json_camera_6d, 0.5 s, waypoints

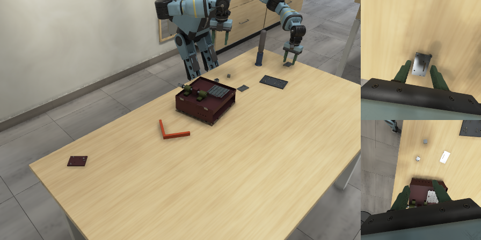R 213 -425 1697, 0 78 62, 96 17 -21, 58. L 717 -386 2064, -6 80 60, -75 -43 50, 50. Base. Camera 1768, 0 -78 -62
{"right": {"position": [0.213, -0.425, 1.697], "rotation": [0.273, -0.598, 0.753, 0.962, 0.169, -0.214], "gripper": 0.058}, "left": {"position": [0.717, -0.386, 2.064], "rotation": [-0.655, 0.420, -0.628, -0.753, -0.431, 0.497], "gripper": 0.050}, "base": [0.000, 0.000, 0.000]}

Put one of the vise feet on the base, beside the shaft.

{"right": {"position": [0.213, -0.425, 1.697], "rotation": [0.273, -0.601, 0.751, 0.962, 0.167, -0.216], "gripper": 0.058}, "left": {"position": [0.717, -0.381, 2.068], "rotation": [-0.660, 0.421, -0.623, -0.749, -0.433, 0.501], "gripper": 0.050}, "base": [0.000, 0.000, 0.000]}
